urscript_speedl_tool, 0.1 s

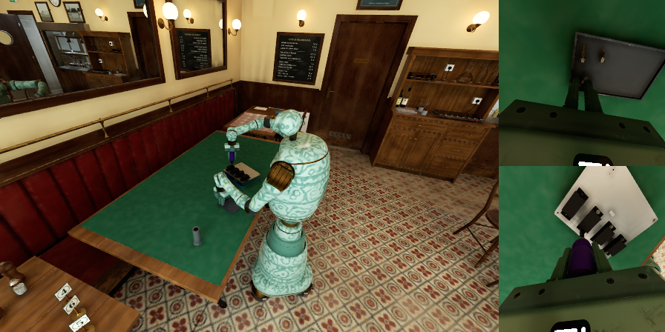R -102 803 1443, 0 100 0, 99 0 14, 37. L -149 980 1104, 0 100 0, 74 0 -68, 12. Base. Camera 996, 2 52 86, 100 -4 0

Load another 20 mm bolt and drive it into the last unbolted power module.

speedl(in_tool([0.002, 0.003, 0.005, 0.00, 0.00, 0.00]), a=5) # right
rq_move(192) # right
speedl(in_tool([0.000, 0.000, 0.000, 0.00, 0.00, 0.00]), a=5) # left
rq_move(233) # left
set_base([0.000, 0.000, 0.00])
